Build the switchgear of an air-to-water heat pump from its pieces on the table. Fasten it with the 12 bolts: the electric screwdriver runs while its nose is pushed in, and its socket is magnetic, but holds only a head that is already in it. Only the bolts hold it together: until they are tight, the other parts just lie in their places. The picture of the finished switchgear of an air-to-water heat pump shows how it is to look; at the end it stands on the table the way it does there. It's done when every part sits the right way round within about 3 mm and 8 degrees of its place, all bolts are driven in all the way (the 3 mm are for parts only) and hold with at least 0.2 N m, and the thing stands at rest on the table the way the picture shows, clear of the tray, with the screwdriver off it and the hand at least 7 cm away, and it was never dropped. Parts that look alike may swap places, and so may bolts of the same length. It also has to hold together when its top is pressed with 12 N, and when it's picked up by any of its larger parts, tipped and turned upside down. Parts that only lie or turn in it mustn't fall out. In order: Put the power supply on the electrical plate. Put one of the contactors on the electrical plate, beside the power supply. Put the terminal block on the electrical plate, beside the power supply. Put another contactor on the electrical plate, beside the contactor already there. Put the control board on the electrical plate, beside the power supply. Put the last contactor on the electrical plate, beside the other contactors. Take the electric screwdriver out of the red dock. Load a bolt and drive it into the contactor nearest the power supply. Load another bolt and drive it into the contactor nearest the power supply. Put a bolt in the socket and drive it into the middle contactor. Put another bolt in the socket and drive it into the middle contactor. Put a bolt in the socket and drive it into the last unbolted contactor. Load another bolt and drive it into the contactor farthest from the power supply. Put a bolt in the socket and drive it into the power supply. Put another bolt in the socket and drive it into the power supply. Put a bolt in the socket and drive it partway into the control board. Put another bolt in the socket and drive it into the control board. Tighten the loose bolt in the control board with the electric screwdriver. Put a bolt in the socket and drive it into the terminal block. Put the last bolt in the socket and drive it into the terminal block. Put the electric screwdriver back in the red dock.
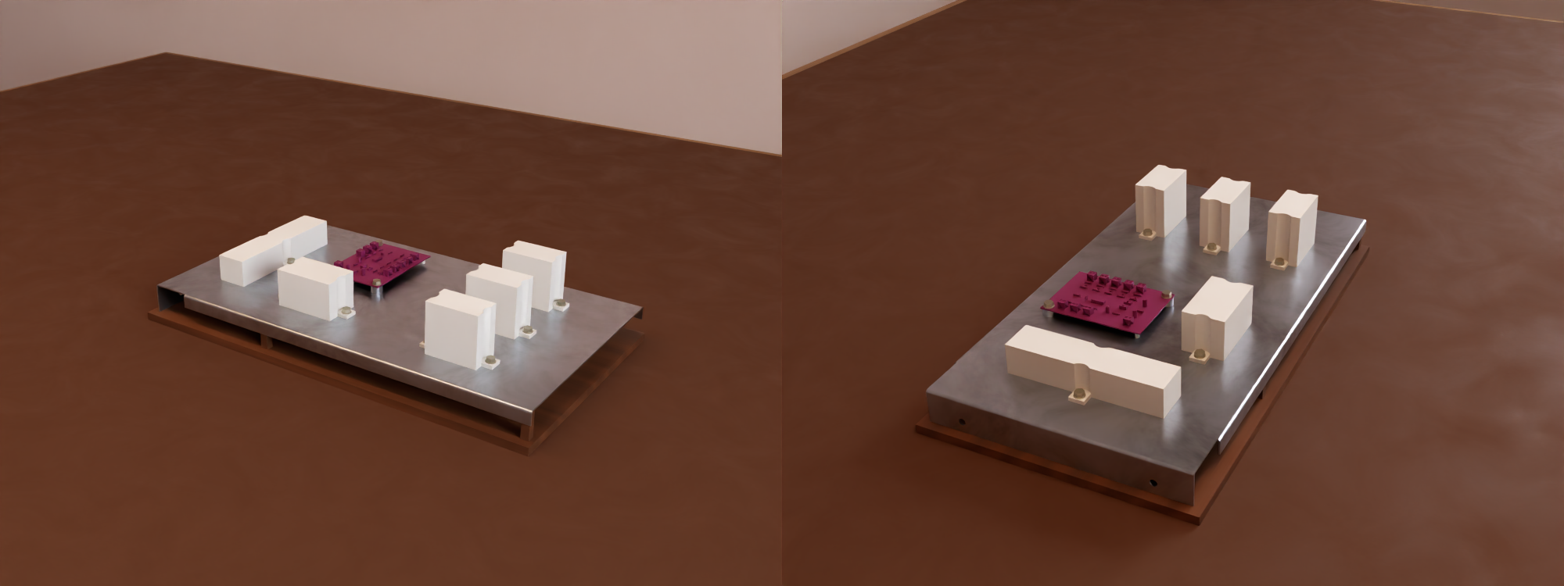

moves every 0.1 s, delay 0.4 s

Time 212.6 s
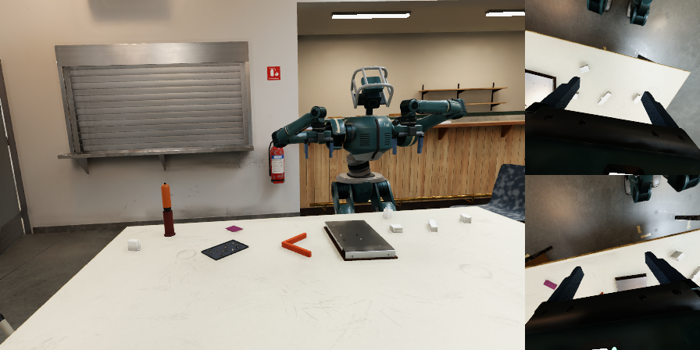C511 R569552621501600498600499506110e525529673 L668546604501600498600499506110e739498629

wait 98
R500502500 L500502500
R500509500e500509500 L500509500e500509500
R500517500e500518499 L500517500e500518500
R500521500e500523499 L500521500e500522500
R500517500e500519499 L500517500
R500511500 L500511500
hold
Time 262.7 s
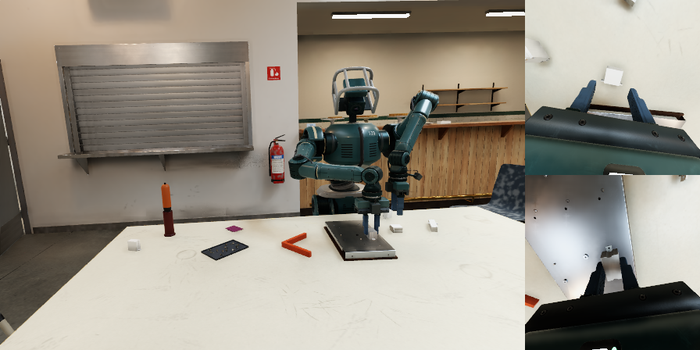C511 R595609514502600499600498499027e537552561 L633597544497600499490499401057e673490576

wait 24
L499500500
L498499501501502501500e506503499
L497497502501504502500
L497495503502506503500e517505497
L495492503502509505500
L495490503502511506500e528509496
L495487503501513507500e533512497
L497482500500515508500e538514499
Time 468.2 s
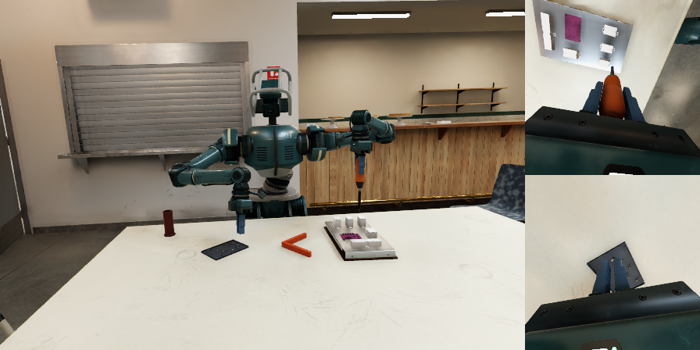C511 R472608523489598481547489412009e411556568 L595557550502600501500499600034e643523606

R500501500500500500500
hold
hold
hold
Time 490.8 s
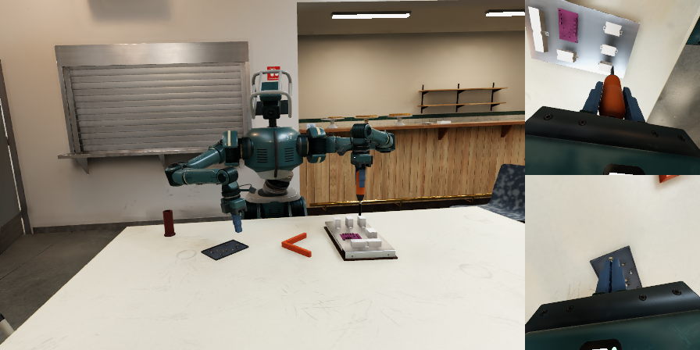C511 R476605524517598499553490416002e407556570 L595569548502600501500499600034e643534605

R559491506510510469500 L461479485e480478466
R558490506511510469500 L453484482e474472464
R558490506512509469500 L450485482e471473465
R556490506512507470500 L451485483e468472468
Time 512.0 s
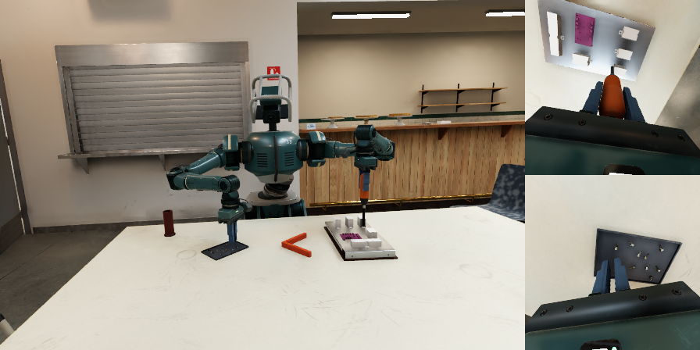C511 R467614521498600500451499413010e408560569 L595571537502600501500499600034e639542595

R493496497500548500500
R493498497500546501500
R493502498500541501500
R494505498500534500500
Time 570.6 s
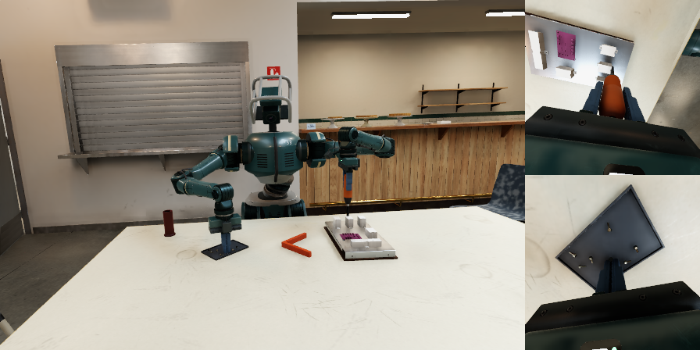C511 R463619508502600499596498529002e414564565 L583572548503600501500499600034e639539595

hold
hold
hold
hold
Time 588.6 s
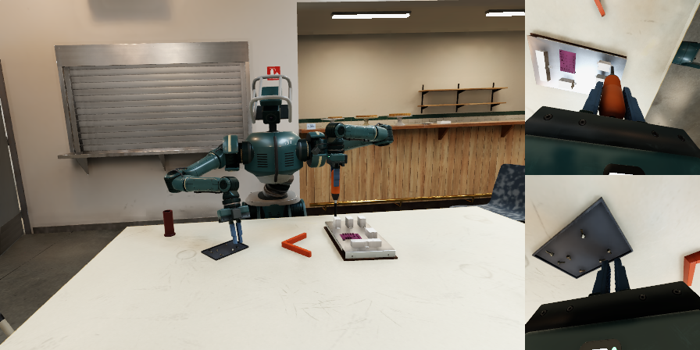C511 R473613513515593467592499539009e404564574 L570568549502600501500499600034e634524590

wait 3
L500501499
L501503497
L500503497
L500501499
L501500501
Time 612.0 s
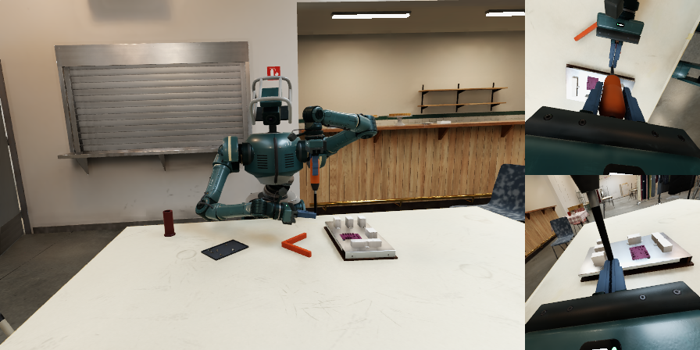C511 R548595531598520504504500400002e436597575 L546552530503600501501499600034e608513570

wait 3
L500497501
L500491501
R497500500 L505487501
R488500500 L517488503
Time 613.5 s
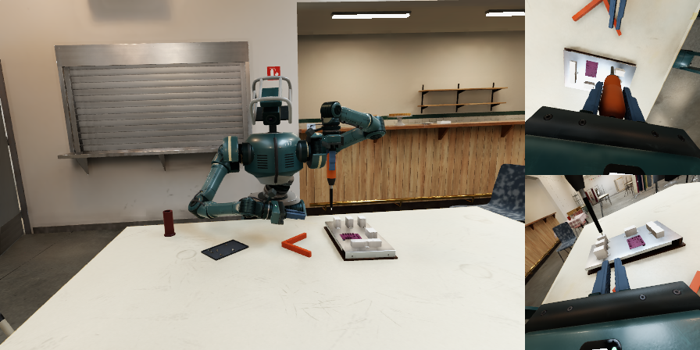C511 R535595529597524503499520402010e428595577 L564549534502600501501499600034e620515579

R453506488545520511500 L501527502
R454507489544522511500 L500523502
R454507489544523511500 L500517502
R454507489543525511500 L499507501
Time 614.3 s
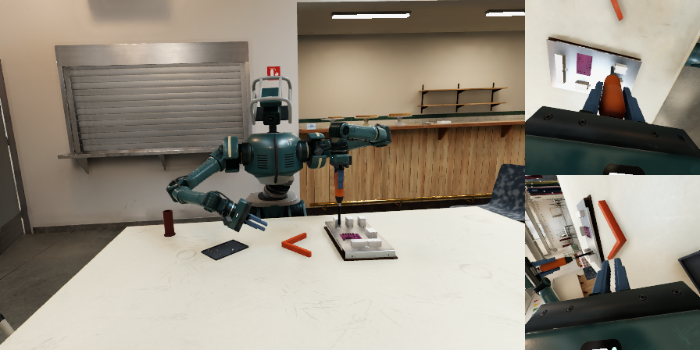C511 R497601519586551503449586501010e405575579 L571568536503600501501499600034e629525584

R453507487537533509500
R454506488535534509500
R458507490531531509500
R464508490525528507500
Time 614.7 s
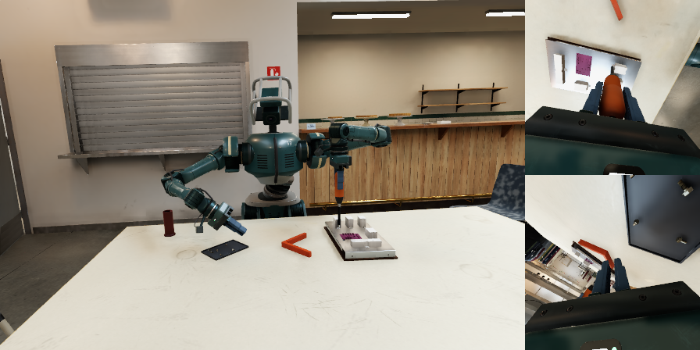C511 R477604514578562501453558566010e399567580 L571568536503600501501499600034e629525584

R474512493518521505500
R485515496510512503500
R494515498504505502500
R498509499
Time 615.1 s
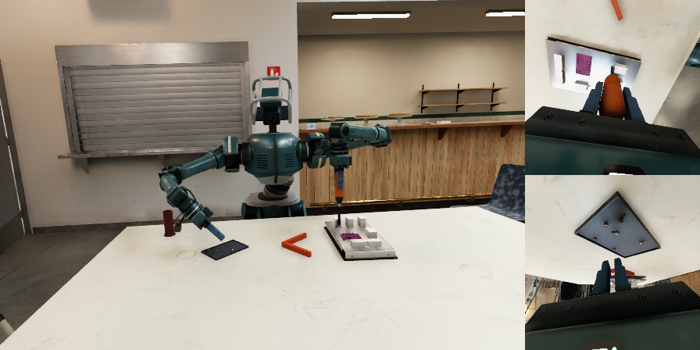C511 R459607509569572499488512599010e396561581 L571568536503600501501499600034e629525584

hold
R500500500500500500500
hold
hold
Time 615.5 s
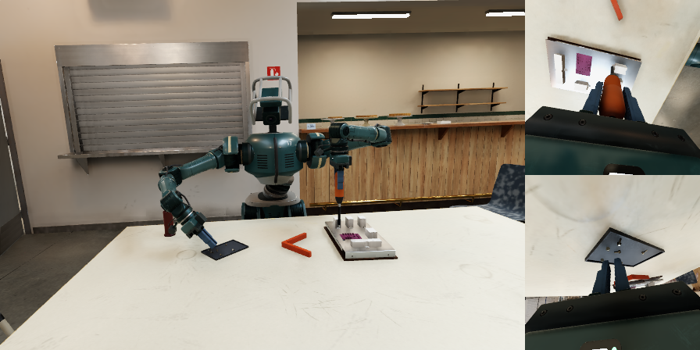C511 R453613507566575498504499600010e397561580 L571568536503600501501499600034e629525584

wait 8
L499501501
L498503502
L498503502
L499502500
L499501500
L498500500
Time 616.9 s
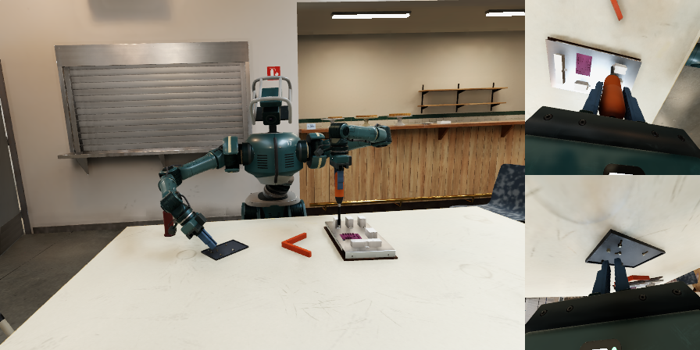C511 R453613507566575498504499600010e397561580 L570568537503600501501499600034e629525584

L499499499
L500499498
L502500499
L503500500
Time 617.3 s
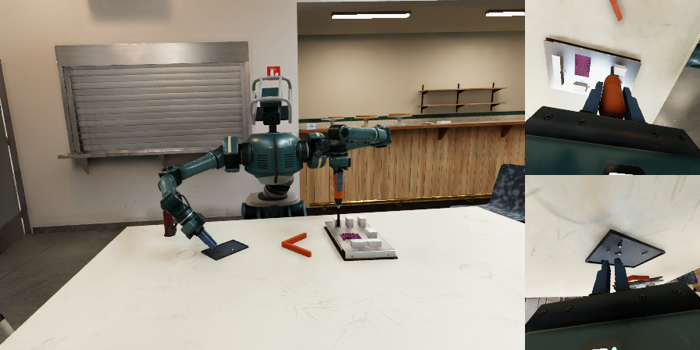C511 R453613507566575498504499600010e397561580 L570570537503600501501499600034e629525584

L502500502
L500500503
L499500502
L498500501
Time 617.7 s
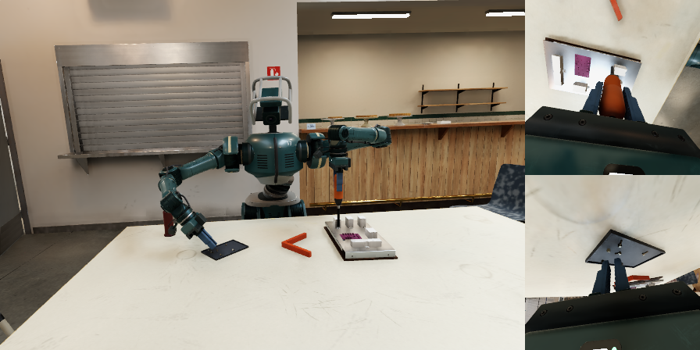C511 R453613507566575498504499600010e397561580 L570570537503600502501498600034e629526583

L497500500
L498500498
hold
L501500500
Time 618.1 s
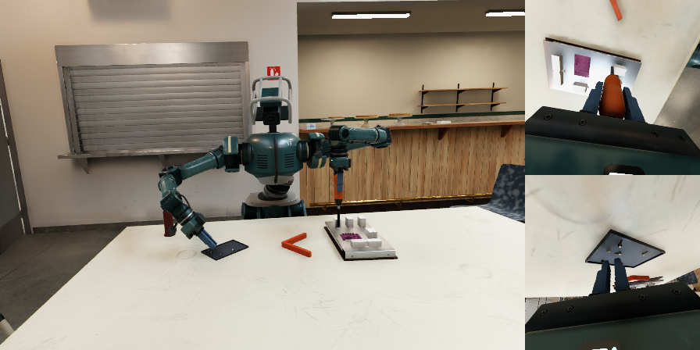C511 R453613507566575498504499600010e397561580 L570570537502600501501499600034e630526584

L501501501
hold
L500501500
hold
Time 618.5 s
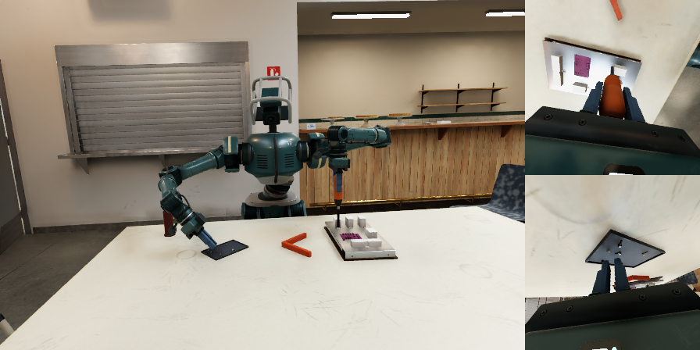C511 R453613507566575498504499600010e397561580 L570571537503600501501499600034e629526583

hold
hold
Le500538491
hold
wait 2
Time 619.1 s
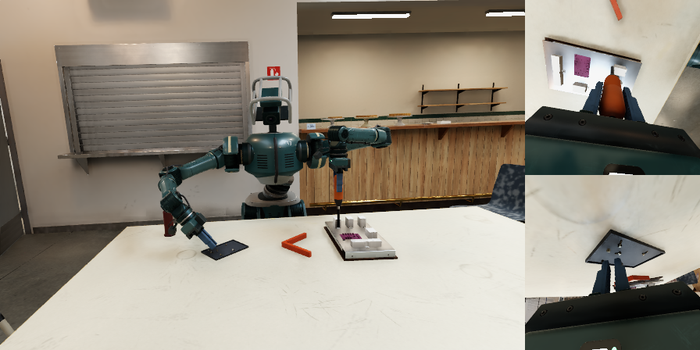C511 R453613507566575498504499600010e397561580 L570571537503600501501499600034e629526584

hold
hold
hold
hold
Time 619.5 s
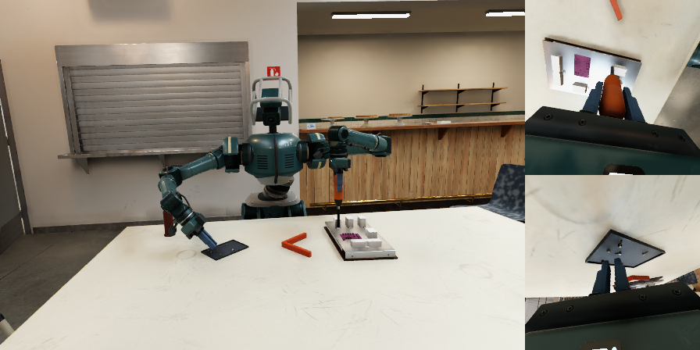C511 R453613507566575498504499600010e397561580 L570571537503600501501499600034e629535581

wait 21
R501504499 L500502500
R502510498 L500504500
R502512498 L500506500
R501510499 L500508499
R500507500 L500508500
R500503500501500500503
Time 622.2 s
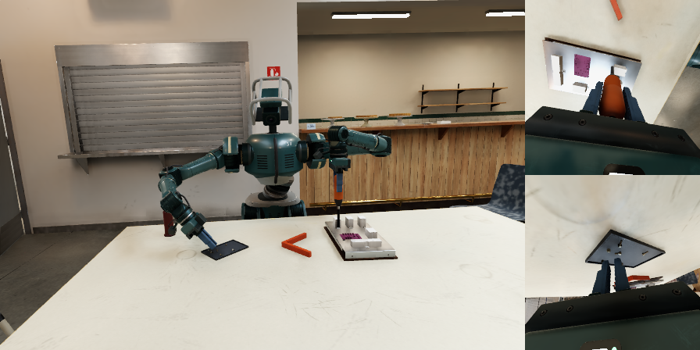C511 R453613507566575498504499600010e397561580 L570571537503600501501499600034e629535581

R501501500501500500503
R501501500500500500497
hold
hold
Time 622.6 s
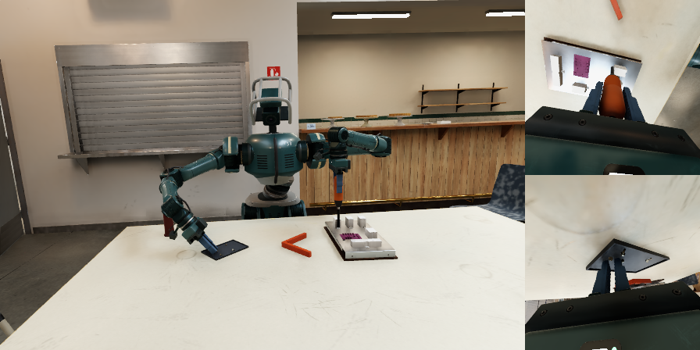C511 R453617506566575498504499600010e398563579 L570572537503600501501499600034e629536581

R500501499
hold
R499502499500500505500
R498502499501500512500
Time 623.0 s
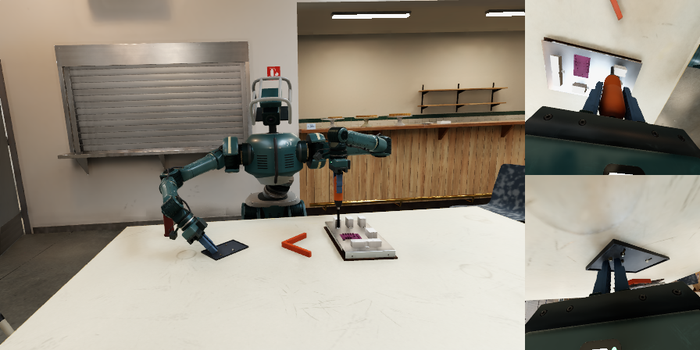C511 R453617506566575498504499600006e398563580 L570572537503600501501499600034e629536581

R497503499501500518500
R497503499501500521500
R496503499502500523500
R496503500502500523500
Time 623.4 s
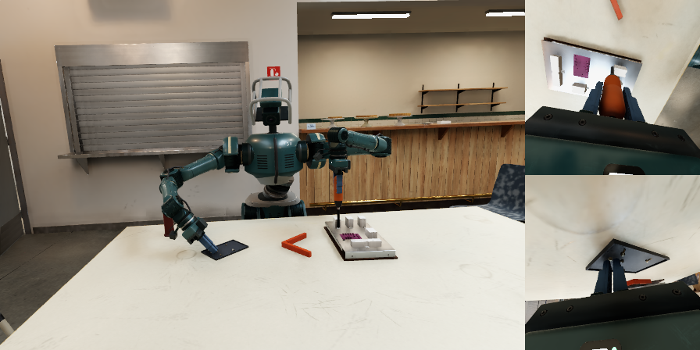C511 R453617506564576498504499600005e398563579 L570572537503600501501499600034e629536581

R496503500501500523500e513487484
R498503500501500522500
R499504500501500518500
R500504500501500514500
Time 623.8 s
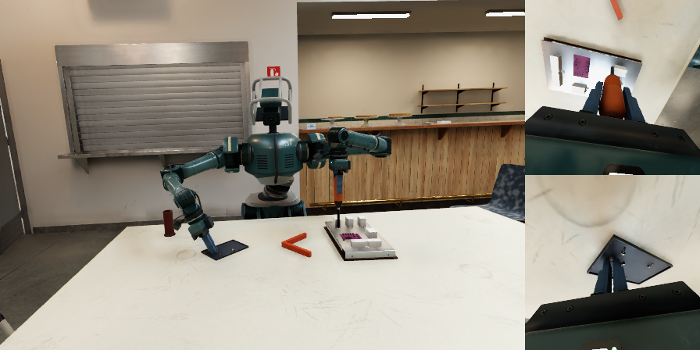C511 R452618506540592500504499600005e401558575 L570572537503600501501499600034e629536581

R500504500501500508500 L500504499
R500504500501500503495
hold
hold
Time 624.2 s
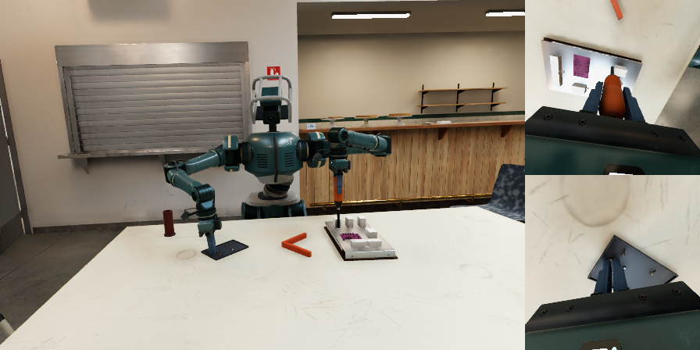C511 R451619506510600500505499600005e406554569 L570572537503600501501499600034e629535581

hold
hold
hold
hold
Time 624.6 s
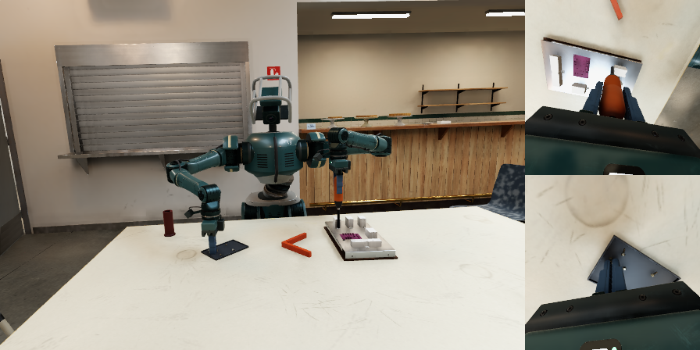C511 R451619506502600501505499600002e408553567 L570573537503600501501499600034e629535581

hold
hold
hold
hold
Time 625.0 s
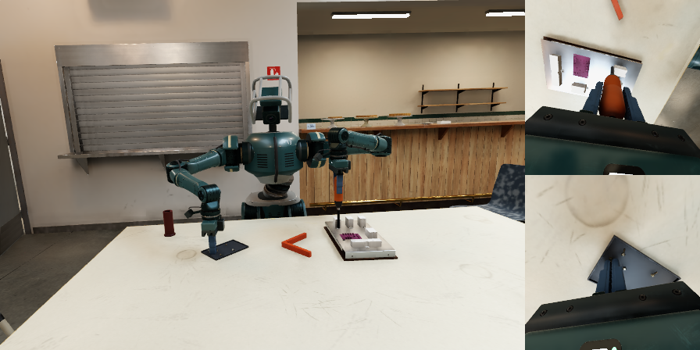C511 R451619506502600501505499600002e408553567 L570573537503600501500499600034e629535581

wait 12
L500501499
L500497499
L499497500
hold
hold
L500499499
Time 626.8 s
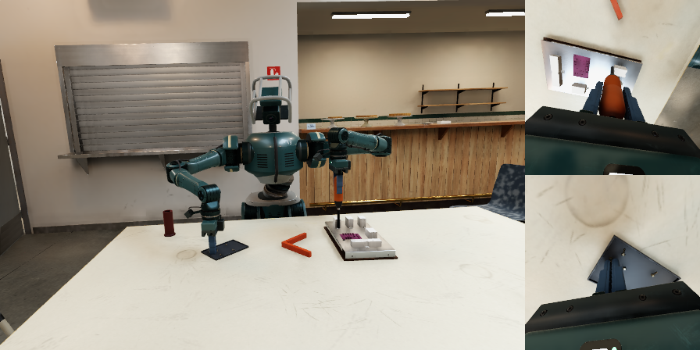C511 R451619506502600501505499600002e408553567 L570572537503600501501499600034e629535581

hold
hold
hold
hold
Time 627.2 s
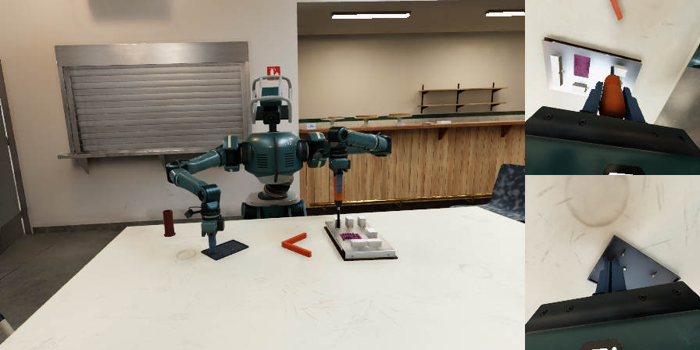C511 R451619506502600501505499600002e408553567 L570572537503600501501499600034e629535581

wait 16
R501502500
R501497500
R502489500
R503476500500499499500
R505469502500496497500
R515471509499485493500
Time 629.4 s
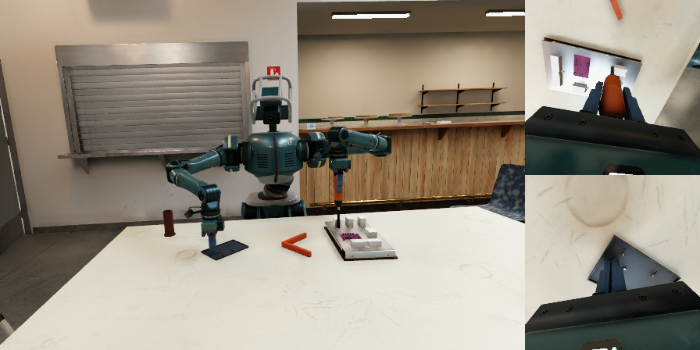C511 R451619506502600501505498600002e408553567 L570572537503600501501499600034e629535581

R524478518499475489500
R530484523498469487500 L500499500499500501500
R531491525497469486500
R533493525495468485500
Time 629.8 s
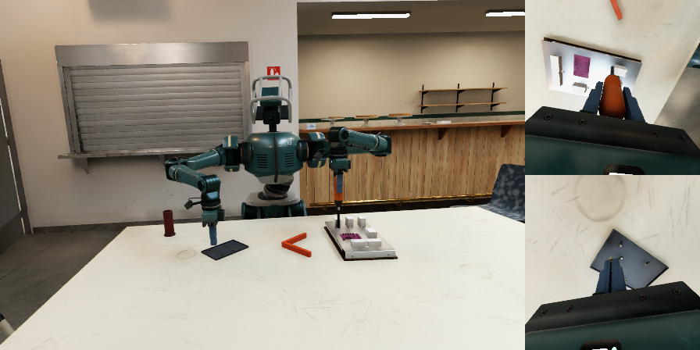C511 R452609507504600501500499600002e407550567 L570572537503600501501499600034e629535581

R532493524493468485500
R532492524491469485500
R532492524490469485500
R531492523488470485500e494504507
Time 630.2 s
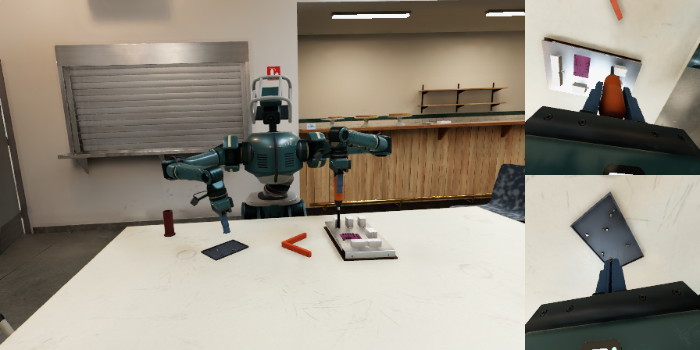C511 R465603517522597503457507590002e403550571 L570572537502600501501499600034e629535582

R531493521487471485500
R532493519485472485500
R532494516483473485500
R531495513482474485500
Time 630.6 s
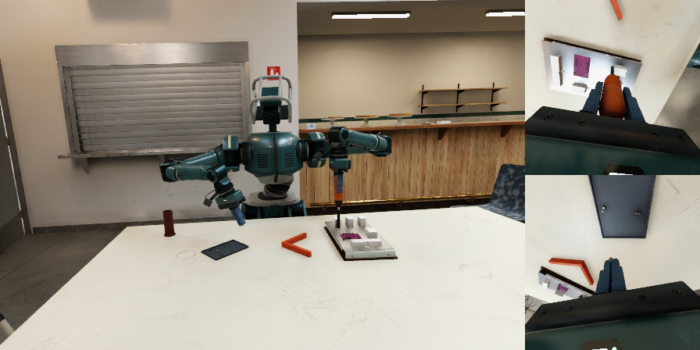C511 R479599527541591505426530560002e400553574 L570572537503600501501499600034e629535582

R532496510480473485500
R537496507475471483500 L499496500
R542497504471470481500 L499493500
R545498500466471479500 L499487500
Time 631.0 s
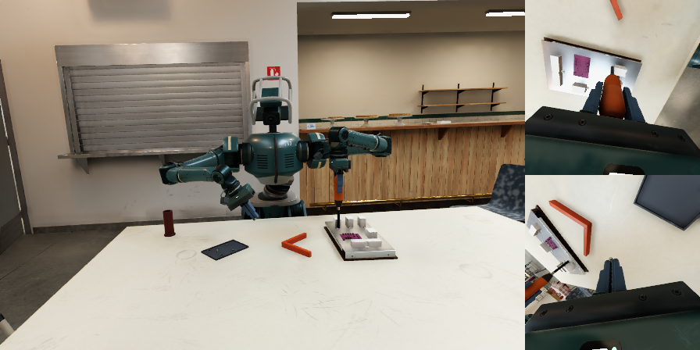C511 R492597535558581505419556517002e399556576 L570572537503600501501499600034e629536581

R546498496463472478500 L500482499
R546499493461474478500 L500473498e495481499
R545500490459478478500 L495466497e492469499
R544501489458482478500 L482465495e483465493
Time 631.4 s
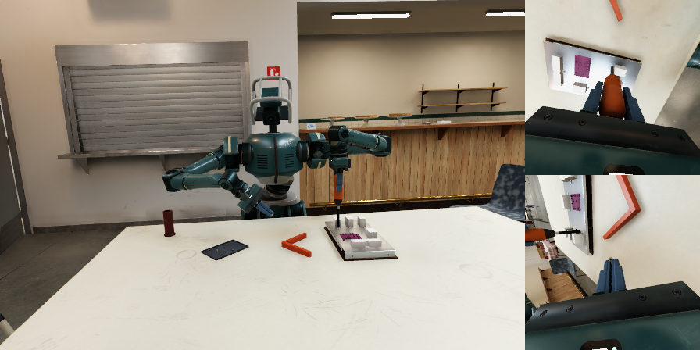C511 R509595537575566506441571462002e402563575 L570570537502600501501499600034e629535581

R542501489459485479500 L468466493e473463487
R538502491465490483500 L460469490
R532502493475494488500 L459473489500500500500e463471483
R526503497485497493500 L464481491e467475488
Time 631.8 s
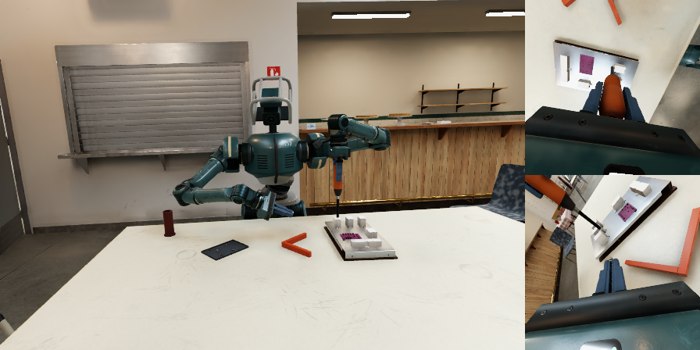C511 R528594534591541505484546412002e413578573 L568558536502600501501499600034e627528581

R520503500492499497500 L471490493
R511502501 L483503496
R504500500 L493511497
L499509499
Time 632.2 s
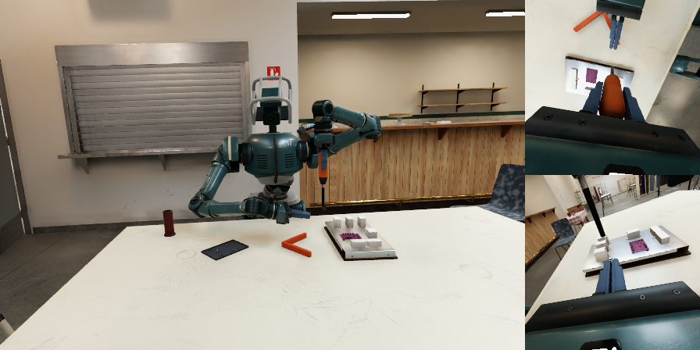C511 R544595531598521504503504400002e429593574 L552546532502600501501499600034e614514574

hold
hold
hold
hold
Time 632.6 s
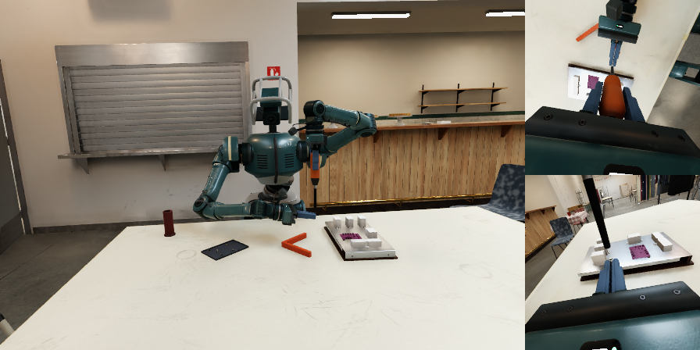C511 R548596531598520503503500400002e434595573 L546548530502600501501499600034e608512571

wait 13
L500502500
L500507501
L500509501
L500508501
L500507500
L501507501
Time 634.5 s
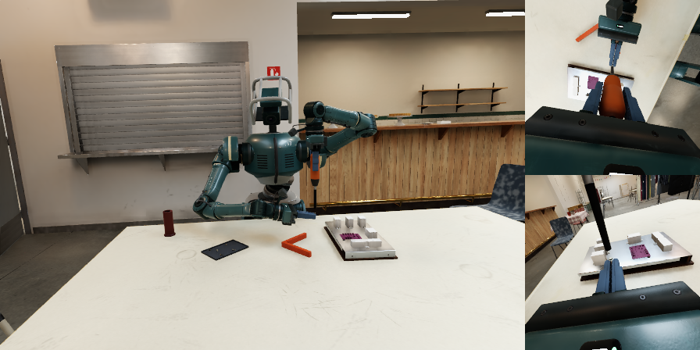C511 R548596531598520503503500400002e433595573 L546549530502600501501499600034e608512571

L501506501
L501507500
L500507500
L500506500
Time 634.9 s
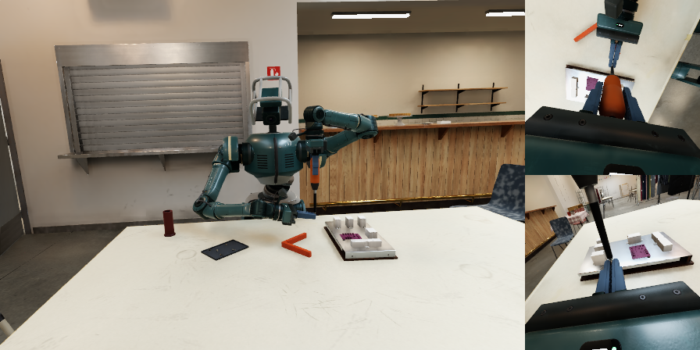C511 R548596531598520503503500400002e433595573 L546552530502600501501499600034e609514571

hold
hold
L500503500
L500503501
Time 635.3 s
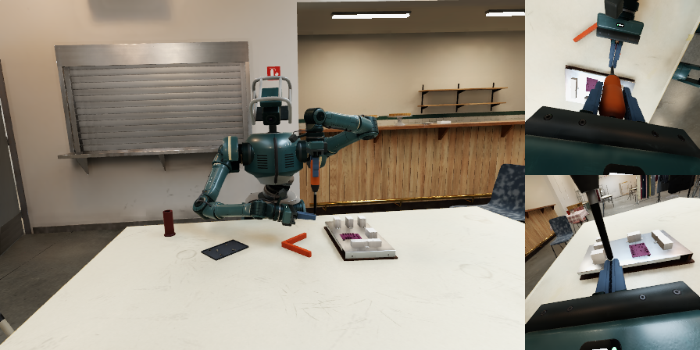C511 R548597531598521503503500400002e433594573 L546554530501600500501500600034e609515571

L499501501
L499497501
L499496500
Le499496501
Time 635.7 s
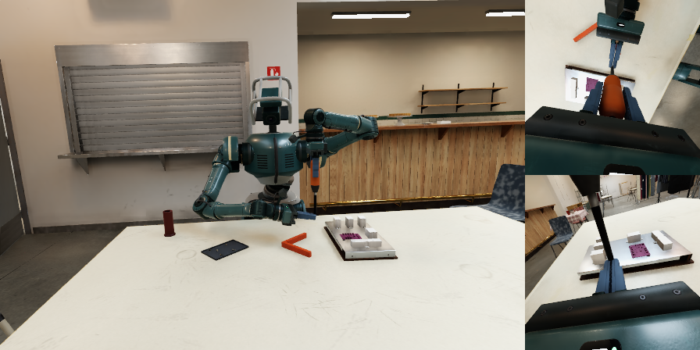C511 R548596531598521503503500400002e433594573 L546554530502600500500500600034e609515571

hold
hold
hold
hold
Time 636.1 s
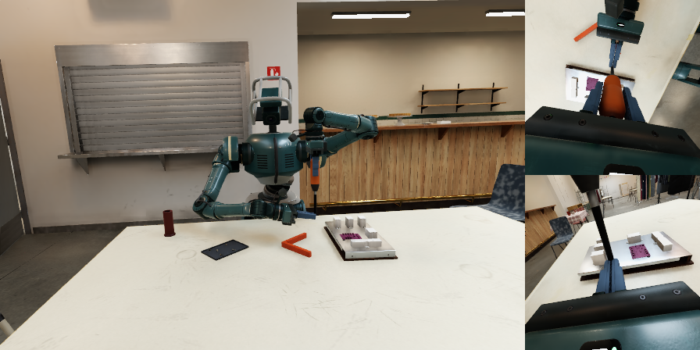C511 R548596531598520503503500400001e433594573 L546553530502600501501499600034e609514571

hold
R500499500500500499500
hold
hold
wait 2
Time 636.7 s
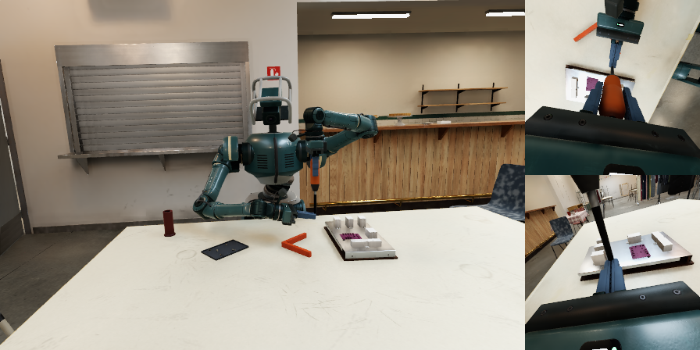C511 R548596531598520503503500400000e433594573 L546553530502600501501499600034e609513571

hold
hold
hold
hold
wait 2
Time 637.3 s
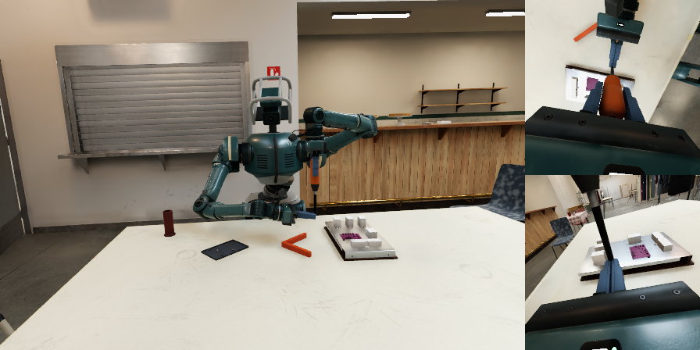C511 R548596531598519503504500400000e434595573 L546553530502600501501499600034e609513571

hold
hold
hold
hold
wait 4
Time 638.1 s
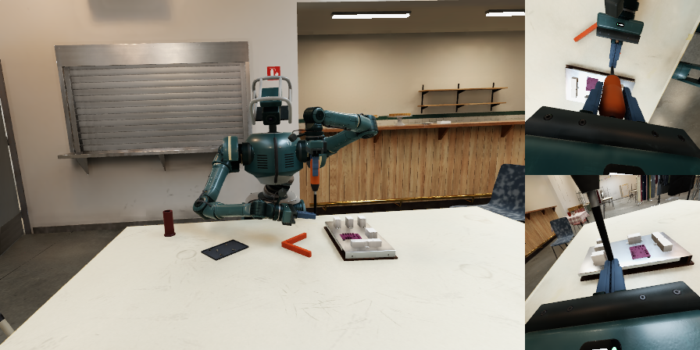C511 R548596531598519503504500400000e434595573 L546553530502600501501499600034e609513571

hold
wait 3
R500500500500500500514
R500500500500500500509
hold
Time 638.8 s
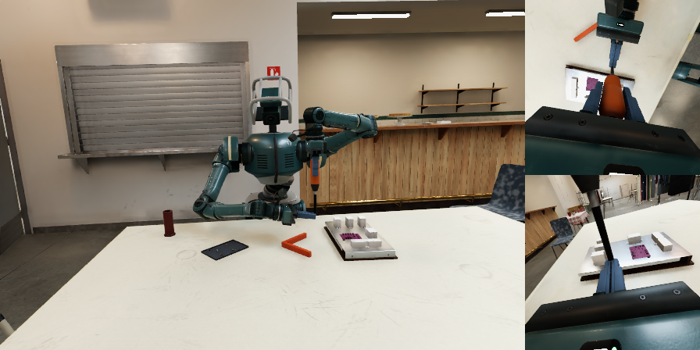C511 R548596531598519503504500400000e434595573 L546553530502600501501499600034e609513571

hold
hold
hold
hold
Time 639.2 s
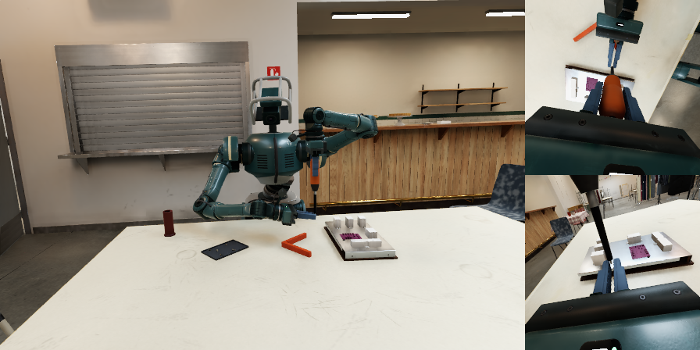C511 R548596531598519503503500400009e434595573 L546553530502600501501499600034e609513571

hold
L500495500
L501488500
R495500500 L509485499
R486499500 L521489497
R477499498497499503500 L535495494
